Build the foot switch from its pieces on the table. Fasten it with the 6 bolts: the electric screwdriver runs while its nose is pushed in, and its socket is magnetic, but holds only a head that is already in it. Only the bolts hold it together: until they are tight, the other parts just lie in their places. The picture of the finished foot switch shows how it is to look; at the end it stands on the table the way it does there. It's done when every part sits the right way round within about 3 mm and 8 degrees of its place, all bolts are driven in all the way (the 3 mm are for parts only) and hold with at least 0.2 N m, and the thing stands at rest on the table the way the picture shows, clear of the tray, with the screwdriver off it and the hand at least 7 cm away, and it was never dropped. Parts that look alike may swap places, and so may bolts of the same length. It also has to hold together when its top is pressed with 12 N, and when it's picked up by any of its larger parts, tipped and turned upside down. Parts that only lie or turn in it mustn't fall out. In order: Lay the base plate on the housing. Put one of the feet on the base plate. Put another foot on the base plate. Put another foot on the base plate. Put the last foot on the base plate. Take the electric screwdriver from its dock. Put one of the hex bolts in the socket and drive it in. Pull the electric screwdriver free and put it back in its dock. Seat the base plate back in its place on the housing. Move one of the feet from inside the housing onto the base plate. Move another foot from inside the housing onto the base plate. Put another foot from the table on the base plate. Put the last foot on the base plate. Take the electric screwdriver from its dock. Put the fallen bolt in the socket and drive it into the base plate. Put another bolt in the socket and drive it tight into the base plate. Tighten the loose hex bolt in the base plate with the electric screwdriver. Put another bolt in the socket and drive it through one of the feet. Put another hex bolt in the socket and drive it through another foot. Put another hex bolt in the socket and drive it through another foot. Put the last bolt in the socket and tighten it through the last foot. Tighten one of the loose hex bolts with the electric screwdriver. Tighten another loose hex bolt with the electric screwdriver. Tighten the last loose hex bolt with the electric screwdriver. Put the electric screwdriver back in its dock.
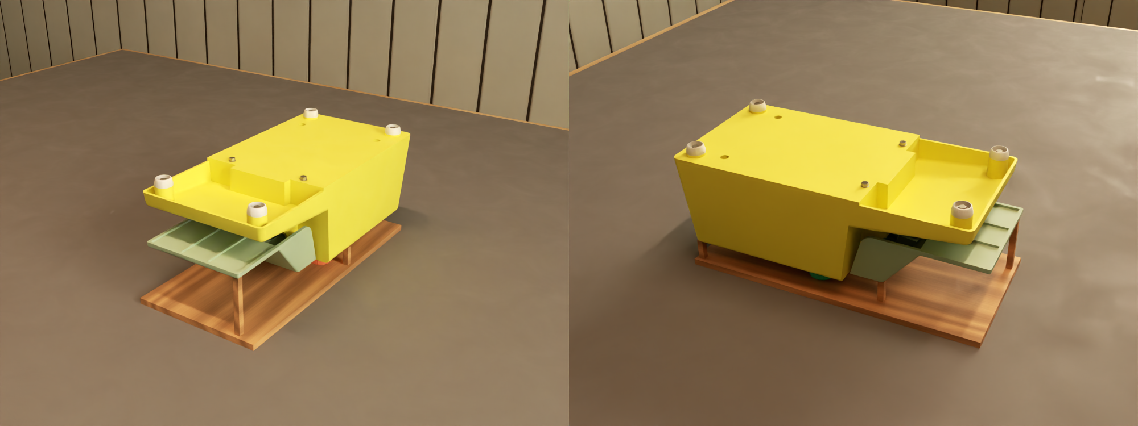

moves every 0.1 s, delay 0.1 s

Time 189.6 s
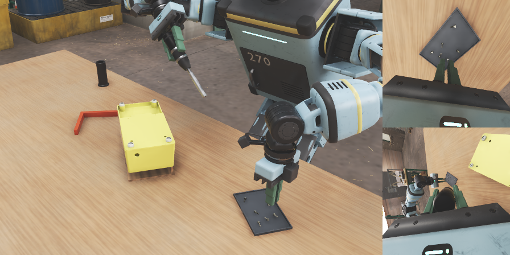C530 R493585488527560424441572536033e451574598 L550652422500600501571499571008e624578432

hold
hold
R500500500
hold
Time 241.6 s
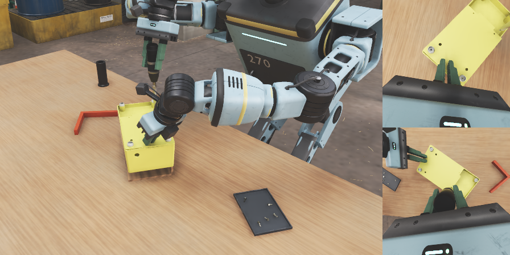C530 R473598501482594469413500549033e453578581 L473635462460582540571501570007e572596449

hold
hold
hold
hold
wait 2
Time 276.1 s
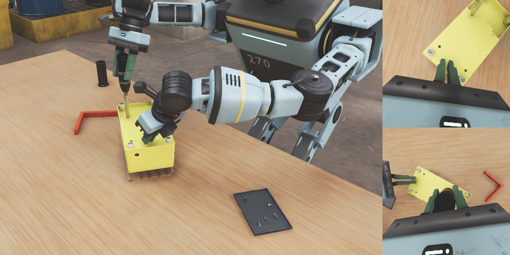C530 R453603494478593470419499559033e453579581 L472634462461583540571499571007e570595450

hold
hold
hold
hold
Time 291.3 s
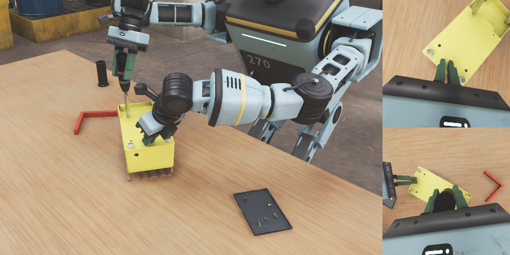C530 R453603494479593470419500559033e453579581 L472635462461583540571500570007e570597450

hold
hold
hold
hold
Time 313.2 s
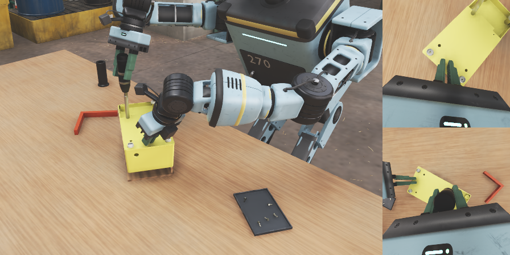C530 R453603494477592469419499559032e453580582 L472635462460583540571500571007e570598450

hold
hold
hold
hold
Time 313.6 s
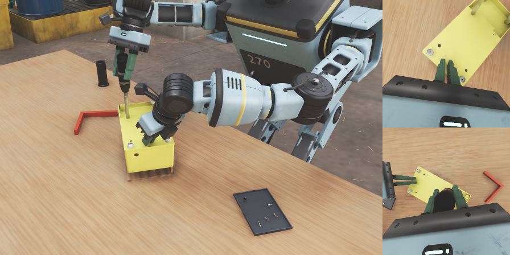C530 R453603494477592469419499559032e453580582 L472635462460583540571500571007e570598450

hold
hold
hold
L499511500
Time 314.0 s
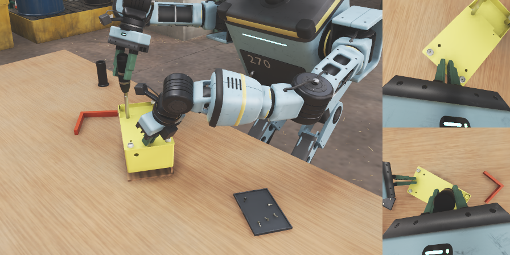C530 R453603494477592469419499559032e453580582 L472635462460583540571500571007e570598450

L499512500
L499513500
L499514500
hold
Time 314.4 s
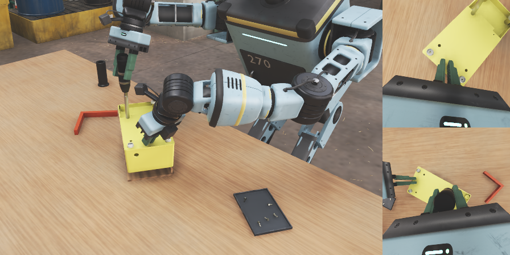C530 R453603494477592469419499559032e453580582 L472635462460582540571500571007e570598450

hold
hold
hold
hold
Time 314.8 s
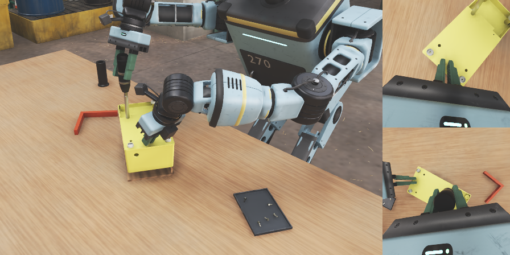C530 R453603494477592469419499559032e453580582 L472635462460582540571500571007e570598450

hold
hold
hold
R499501499
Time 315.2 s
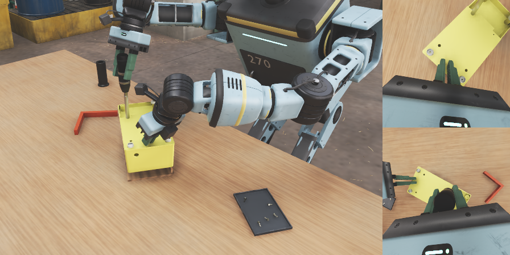C530 R453603494477592469419499559032e453580582 L472635462460582540571500571007e570598450

R500501500500500500500
R502501501499500501500
R502501501499500501500
R502501501499500501500
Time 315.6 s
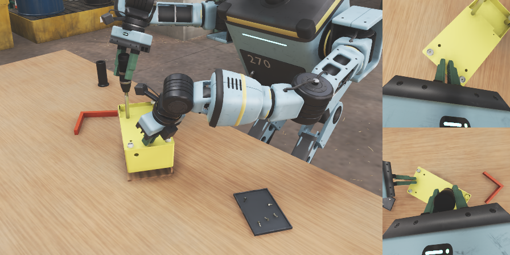C530 R454603495475591468419498559032e453580583 L472635462460582540571500570007e570598450

R502501501499500501500
R502501501499500501500
hold
hold
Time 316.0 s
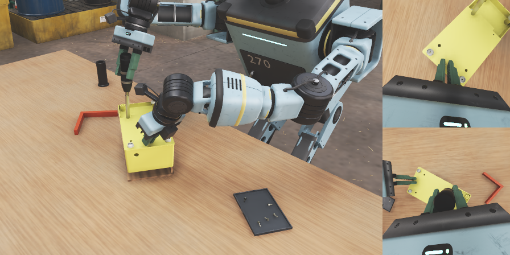C530 R454603495473590467420497559032e452580584 L472635462460582540571500570007e570598450

hold
hold
hold
R502501500500499501500
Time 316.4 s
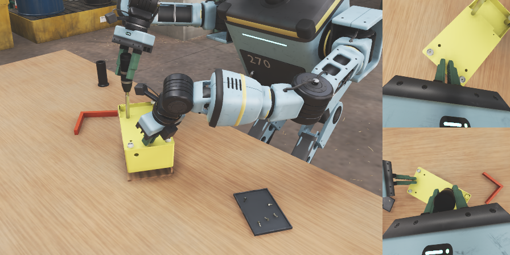C530 R454603495473590467420498559032e452580584 L472635462460582540571500570007e570598450

R503501501499499502500
R503501502499500502500
R504501502498500503500
R504501502498500504500
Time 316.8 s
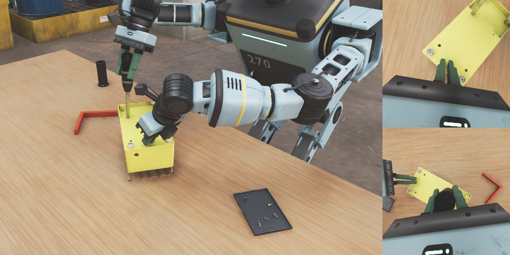C530 R455603496471589465420497559032e452580584 L472635462460582540571500570007e570598450

R504501502498499503500
hold
hold
R502502500499500502500
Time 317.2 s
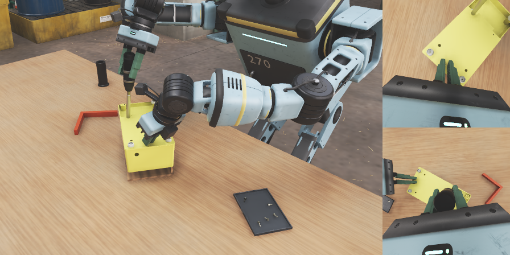C530 R456602496469588464420496559032e452580585 L473635462460582540571500570007e570598450

hold
hold
L498515499499500499500
hold
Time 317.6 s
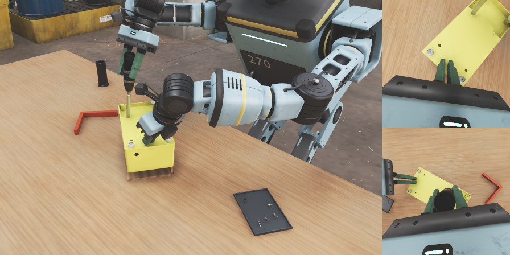C530 R456602496469588464420496560032e452580585 L473635462460582540571500570007e570598450

hold
hold
hold
hold
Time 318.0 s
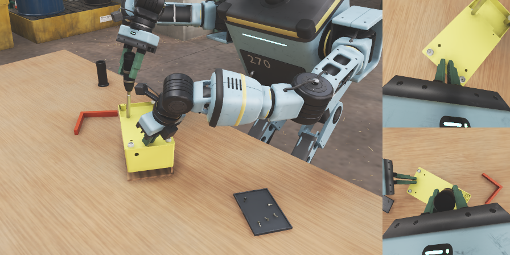C530 R456602496469588464420496560032e452580585 L473635462460582541571500570007e570598450

hold
hold
hold
hold
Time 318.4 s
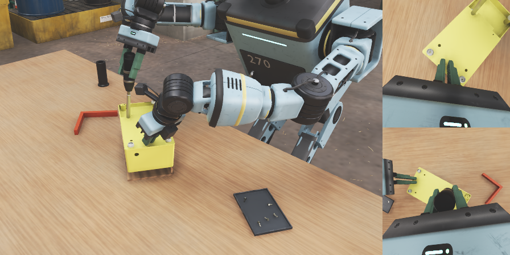C530 R456602496469588464420496560032e452580585 L473635462460582541571500570007e570598450

hold
hold
hold
hold
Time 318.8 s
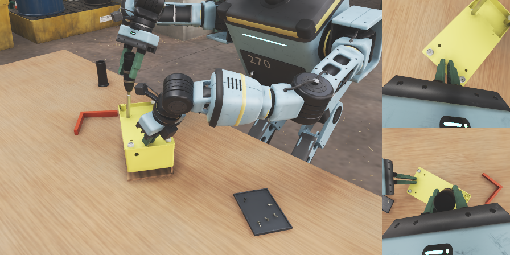C530 R456602496469588464420496560032e452580585 L473635462460582541571500570007e570598450

hold
hold
hold
hold
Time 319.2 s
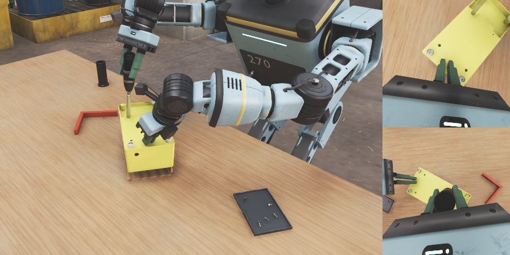C530 R456602496469588464420496560032e452580585 L473635462461582541571500570007e570598450

hold
hold
hold
hold
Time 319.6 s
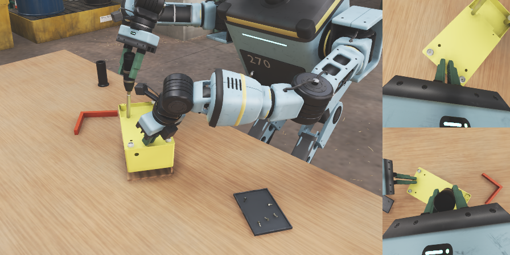C530 R456602496469588464420496560032e452580585 L473635462460582541571500570007e570598450

hold
hold
hold
hold
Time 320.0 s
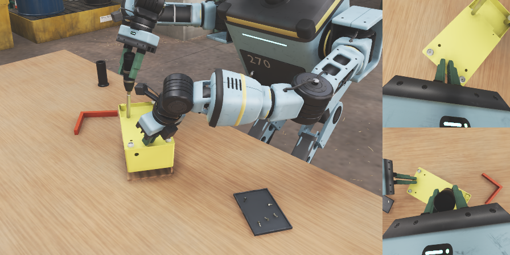C530 R456602496469588464420496560032e452580585 L473635462460582541571500570007e570598450

hold
hold
hold
hold
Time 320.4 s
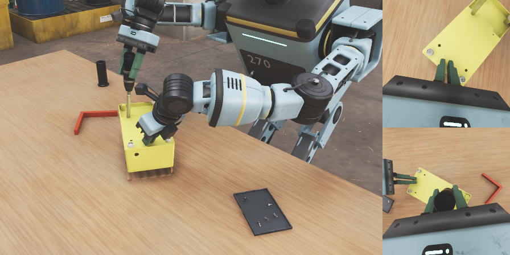C530 R456602496469588464420496560032e452580585 L473635462460582541571500570007e570598450

hold
hold
hold
hold
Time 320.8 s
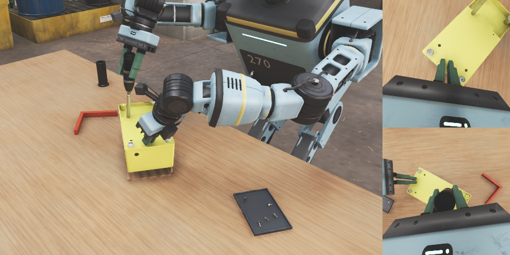C530 R456602496469588464420496560032e452580585 L473635462460582541571500570007e570598450

L499518499
L499520499
L499521499
L499522499
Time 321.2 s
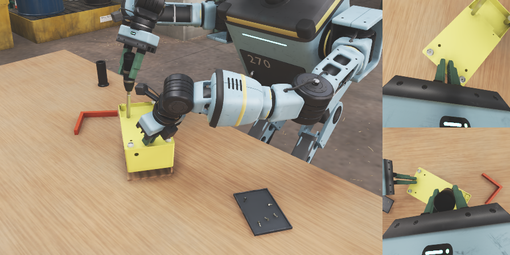C530 R456603496469588464420496560032e452580585 L472635462460582541571500570007e570598450

hold
L499523499
hold
hold
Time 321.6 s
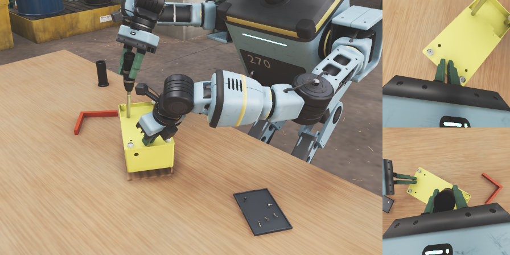C530 R456603497469588464420496560032e452580585 L472635462460582541572501570007e570598450

R501501499
hold
hold
L500523499
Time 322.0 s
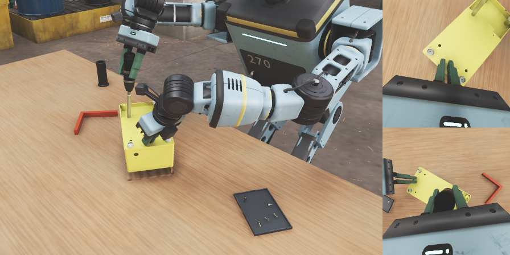C530 R456603497469588464420496560032e452580585 L472635462459582541572501570007e570598450

Le497512505
hold
hold
R501503499
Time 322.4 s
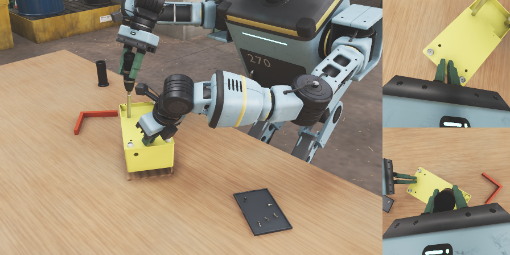C530 R456603497469588464420496560032e452580586 L472635462459582541572501570007e570599450

R501504499
R501505499
R501506498
R501507498
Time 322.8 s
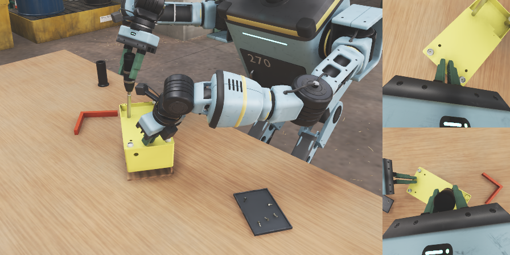C530 R456603497469588464420496560032e452580586 L472635462459582541572501570007e570599450

hold
R500506499
hold
hold
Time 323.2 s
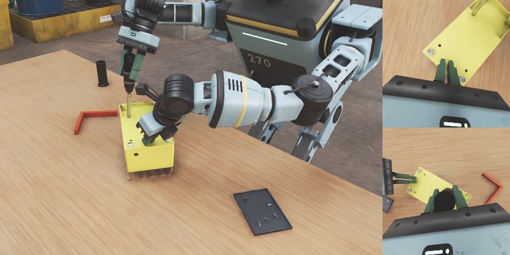C530 R456603497469588464420496560032e452580586 L472635462459582541572501570007e570599450

hold
hold
R502506499499499503500
hold
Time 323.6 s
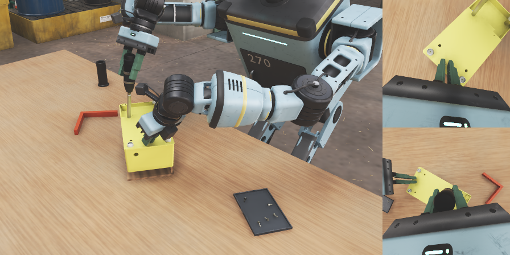C530 R456603497469588464420496560032e452580586 L472635462459582541571501570007e570599450

R503505500498499504500
R503505500497499504500
R503506500498500504500
hold
